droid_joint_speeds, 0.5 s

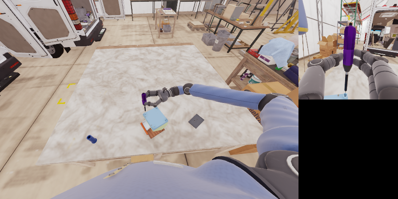R joints 56 52 -84 108 -19 51 136, 577 -14 378, -33 94 2, 94 33 2, 23, tips 0 -24 176, 15 23 177, -15 22 178. Torso joints 903. Base. Head -4 51. Camera 132 -13 952, 62 -4 -78, -7 -100 0

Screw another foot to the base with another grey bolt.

[-0.05, -0.02, 0.00, -0.03, 0.02, 0.00, -0.02, 0.94, 0.000, 0.000, 0.000, 0.000, 0.000, 0.000, 0.000, 0.000, 0.000, 0.000, 0.000, 0.000, 0.000, 0.00, 0.00]
